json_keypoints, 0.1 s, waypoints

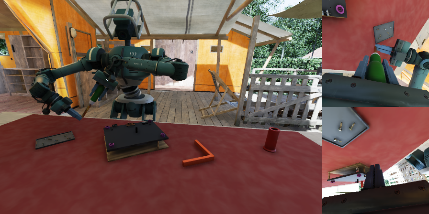R 406 -150 83, -24 67 -70, -94 -35 -1, 1. L 376 -65 192, 20 -55 -81, 28 -76 58, 34. Base. Camera 1069 346 370, -95 -11 -30, -12 99 2
{"right": {"points": [435.4, -230.2, 167.5, 416.4, -146.5, 83.0, 396.5, -153.8, 82.8]}, "left": {"points": [352.3, 0.8, 289.8, 383.8, -85.5, 208.0, 368.6, -44.0, 176.4]}, "base": [0.0, 0.0, 0.000]}

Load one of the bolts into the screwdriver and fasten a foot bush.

{"right": {"points": [435.6, -229.9, 167.4, 415.9, -146.5, 82.7, 397.2, -153.6, 82.4]}, "left": {"points": [351.7, 0.4, 290.7, 378.3, -72.8, 198.8, 372.7, -57.5, 187.2]}, "base": [0.1, -0.7, 0.000]}
